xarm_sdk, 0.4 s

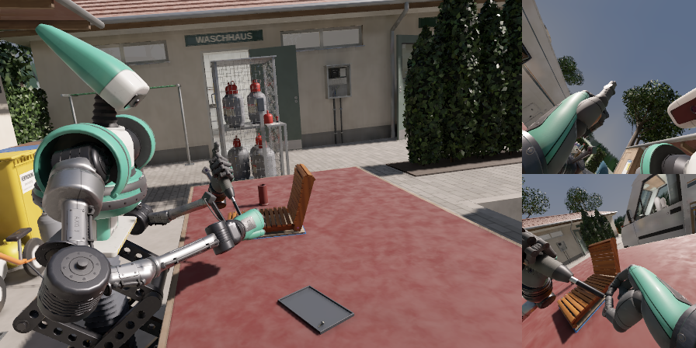R 417 -45 112, -10 90 -43, 95 22 23, 0, tips 17 39 106, 19 51 108, 7 45 63, -10 43 56, -22 42 51. L 324 16 287, -52 -74 43, -79 22 -58, 0, tips 66 -95 79, 22 -45 78, 5 -40 76, -11 -37 74, -29 -43 76. Base. Camera 358 -1040 481, 12 97 -22, 99 -14 -9
right.set_servo_cartesian([416.9, -44.6, 111.5, 151.2, -60.8, 128.7])
right.set_gripper_position(0)
right.move_thumb(16.9, 39.4, 106.3)
right.move_index(19.3, 50.7, 108.3)
right.move_middle(6.7, 44.9, 62.7)
right.move_ring(-10.2, 42.8, 55.9)
right.move_little(-21.6, 41.8, 50.8)
left.set_servo_cartesian([324.2, 15.9, 287.3, -53.4, -44.1, 117.6])
left.set_gripper_position(0)
left.move_thumb(66.5, -94.6, 79.4)
left.move_index(21.7, -44.8, 78.2)
left.move_middle(4.6, -40.2, 76.1)
left.move_ring(-11.3, -36.6, 73.8)
left.move_little(-28.6, -43.3, 75.6)
base.move(0.0, 0.0, 0.0)

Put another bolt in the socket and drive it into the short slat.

right.set_servo_cartesian([414.9, -44.5, 111.2, 152.4, -61.2, 127.1])
right.move_thumb(20.8, 56.5, 95.3)
right.move_index(23.2, 34.0, 95.1)
right.move_middle(6.6, 44.9, 62.6)
right.move_ring(-10.4, 43.0, 55.7)
right.move_little(-21.2, 41.8, 50.7)
left.set_servo_cartesian([323.8, 15.5, 287.9, -53.6, -43.8, 117.6])
left.move_thumb(65.2, -95.5, 78.9)
left.move_index(22.2, -45.8, 74.8)
left.move_middle(4.6, -41.5, 71.4)
left.move_ring(-11.3, -37.1, 69.4)
left.move_little(-28.6, -43.3, 74.5)
base.move(0.0, -0.1, 0.0)
